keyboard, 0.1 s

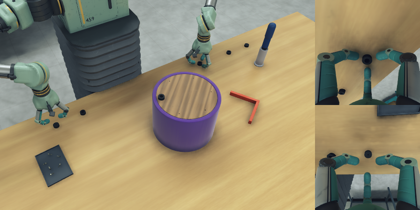R -416 918 723, 0 100 0, -100 0 -1, 43, tips 0 -30 133, 26 14 133, -26 15 133. L 216 968 1107, 0 100 0, -100 0 -2, 44, tips 0 30 132, 26 -15 133, -26 -15 132. Base. Camera 973, 0 76 65, 100 0 0

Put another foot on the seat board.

R> x1 L> f1
